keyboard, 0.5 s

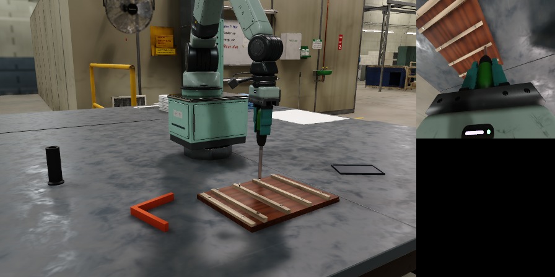R 154 191 950, 0 100 1, -30 -1 95, 29. Camera 371, 0 22 97, 100 0 0

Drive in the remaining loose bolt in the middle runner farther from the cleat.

> f4 x29
